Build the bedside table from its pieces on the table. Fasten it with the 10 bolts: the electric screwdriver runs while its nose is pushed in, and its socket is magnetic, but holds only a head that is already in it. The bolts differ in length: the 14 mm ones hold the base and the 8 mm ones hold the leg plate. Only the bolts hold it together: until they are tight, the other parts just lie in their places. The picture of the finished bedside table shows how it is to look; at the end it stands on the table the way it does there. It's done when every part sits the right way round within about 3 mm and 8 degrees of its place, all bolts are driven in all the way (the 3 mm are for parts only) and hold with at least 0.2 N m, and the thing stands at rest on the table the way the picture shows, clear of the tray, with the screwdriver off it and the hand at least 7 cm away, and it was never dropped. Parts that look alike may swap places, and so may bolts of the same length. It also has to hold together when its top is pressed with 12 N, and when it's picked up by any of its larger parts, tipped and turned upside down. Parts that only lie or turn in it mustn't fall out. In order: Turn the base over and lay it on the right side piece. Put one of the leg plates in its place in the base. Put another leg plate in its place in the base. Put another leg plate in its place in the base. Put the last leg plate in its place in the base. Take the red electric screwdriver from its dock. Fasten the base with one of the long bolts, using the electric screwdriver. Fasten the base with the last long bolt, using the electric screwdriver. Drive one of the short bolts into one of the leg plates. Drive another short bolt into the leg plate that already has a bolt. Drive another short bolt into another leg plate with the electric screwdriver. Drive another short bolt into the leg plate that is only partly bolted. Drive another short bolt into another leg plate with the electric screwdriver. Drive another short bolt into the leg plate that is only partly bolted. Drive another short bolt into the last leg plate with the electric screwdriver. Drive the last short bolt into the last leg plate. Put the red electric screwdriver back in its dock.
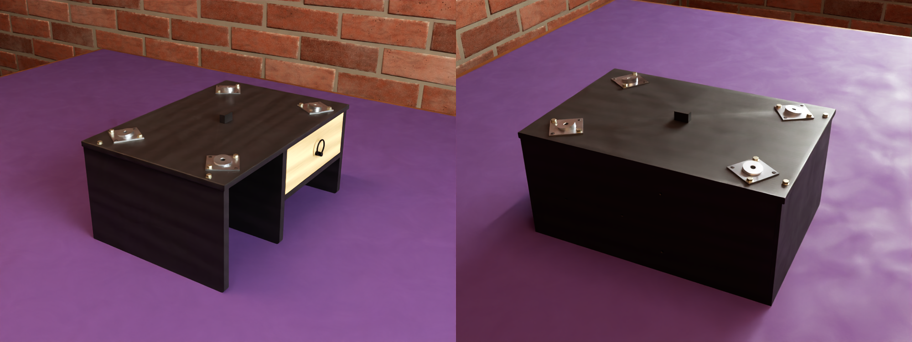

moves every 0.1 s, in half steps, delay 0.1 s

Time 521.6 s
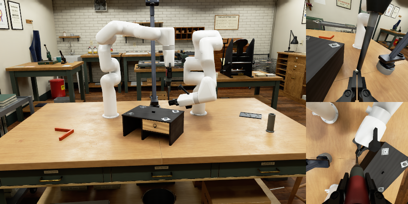C516 R525561628502600500510500401036e426502668 L529605627409526533530483594002e584503668

L500496498
hold
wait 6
L500498502
L500498504
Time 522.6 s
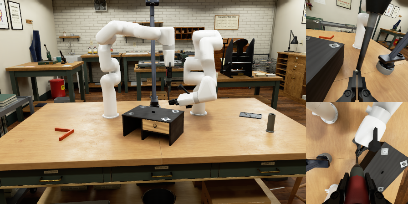C516 R525561628502600500510499401036e426502668 L529604627410527533529483594002e585503669

L500498506
L502496504
R500502498500524500500 L500496502496500502500
R500502500500562500500 L500498498488500503500
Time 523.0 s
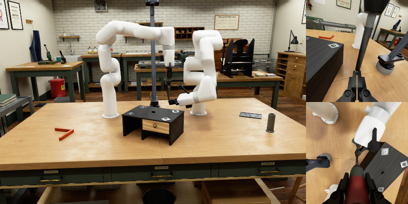C516 R526561628502600500510500401036e426502668 L529604628410527533529483594002e585503670

R500502500500586502500 L498498498486500505500
R500502502500596502500 L498498498486500505500
R498502500500604500500 L498498498488500505500
R498498500500606500500 L498498498488500505500
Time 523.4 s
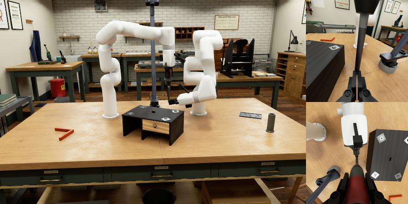C516 R525561628501600499453499412036e426502668 L529604627409528531530493595002e586502672

R500498500500606500500 L498498496490500503500
R500500500500610500500
R500500502500610500500 L500500500500500502500
R500500500502610498500
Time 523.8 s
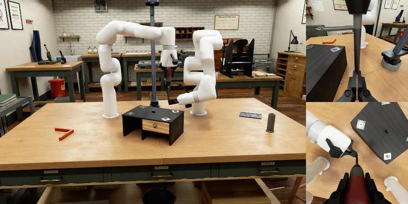C516 R525561628500600497403499474036e427502668 L529604627408528529530500595002e586502673

R500500500502568498500
R502498502502504500500 L500498498
R502498502500478500500
R500500500502486498500 L502498498
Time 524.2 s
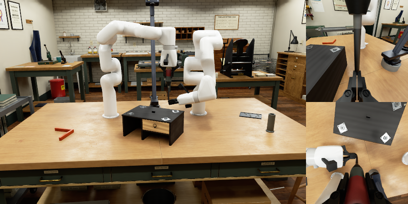C516 R525561628499600498402499520036e427502668 L529604627408527529530500595002e586502672

hold
hold
hold
hold
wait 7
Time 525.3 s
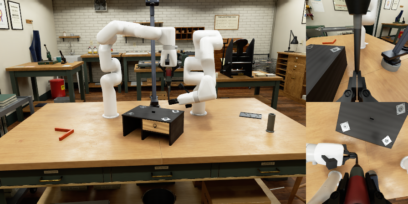C516 R525561628499600498401500514036e427502668 L529604627408527529530500595002e586502672

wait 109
L500500500500500500514
L500500500500500500504
R500496502 L502498498
R500490500 L510498499
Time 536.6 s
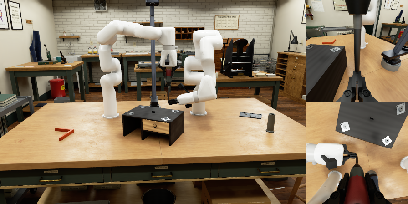C516 R525561628499600499401499514036e427502668 L529604627408527529530501595012e586502672

R492484495 L525502494502498498500
R476478494 L543504483504498494500
R457480491e463498509 L558506470511496491500
R435490489 L568512453521492482500
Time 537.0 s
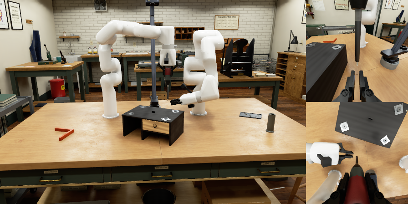C516 R523559628499600499401500514036e425502669 L534604625408529528529499596010e586502672

R421500484 L572516443530488472500
R415502480 L579516440532484468500
R412504475 L585516442535482466500
R411506477 L588516448535482464500
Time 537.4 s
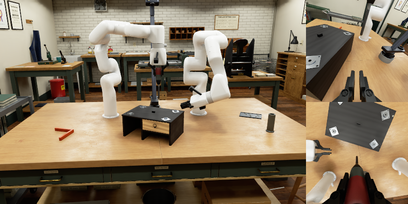C516 R507558624500600498401500514036e412502673 L550607613412540527518475595010e586504665

R411506479e440514524 L594516455535480464500e494508469
R411504487 L595518463533476466500
R418504494 L595518469530476468500
R438508501 L596516473528474468500
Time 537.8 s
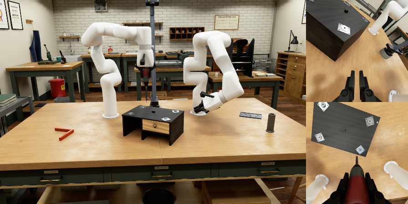C516 R487560620500600498401500514036e399505679 L570611603420554526493449586010e586506658

R458512503 L598512477526474468500
R478512502 L601514488526472468500
R492508501 L600516497526470470500
R498502500 L600516505522470472500
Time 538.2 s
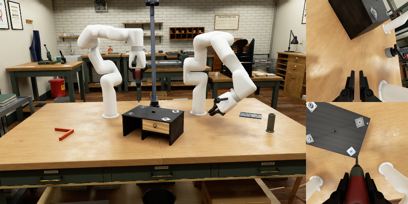C516 R477562620500600498401500514036e392508684 L592614598430567523463438569010e587508653

L601514512520470471503e503506486
L603516518522468472500
L599516523520470471500
L600512528518468471495
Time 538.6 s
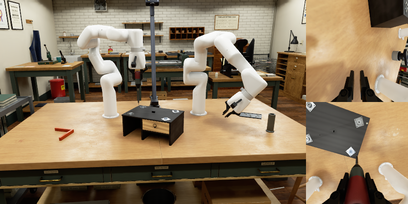C516 R477563620499600498401500514036e392508684 L614617601440577520436438545013e589509649

L600512534516466473500
L593514543514468475500
L590514551514466475500e504502496
L590512555512466475500
